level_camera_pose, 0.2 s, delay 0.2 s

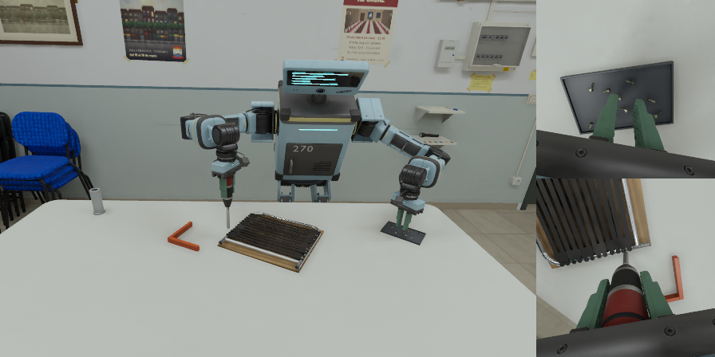R -132 462 985, 0 100 1, -45 1 -89, 37. L 535 614 1040, -1 100 0, -51 0 86, 20. Base. Camera 654, 1 38 92, 100 -2 0
R467615496500600501455501411037 L634654510499600500449500586020 B500500500

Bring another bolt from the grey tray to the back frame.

R467615496500600501455501411000 L630657509500600500446500584020
